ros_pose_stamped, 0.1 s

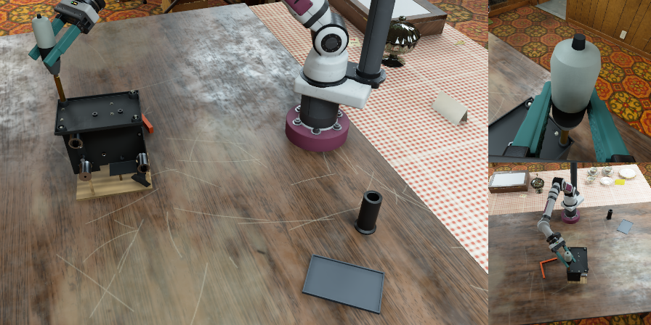R 408 -485 317, 87 -15 -46, -17 -99 0, 36. Camera 1024 250 795, -68 -31 -66, -42 91 1
pose: {position: {x: 0.4082, y: -0.4854, z: 0.3168}, orientation: {x: 0.853, y: -0.071, z: 0.516, w: 0.044}}
gripper: {position: 0.0363}

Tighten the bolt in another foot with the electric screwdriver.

pose: {position: {x: 0.4088, y: -0.4852, z: 0.3135}, orientation: {x: 0.853, y: -0.072, z: 0.515, w: 0.043}}
gripper: {position: 0.0000}
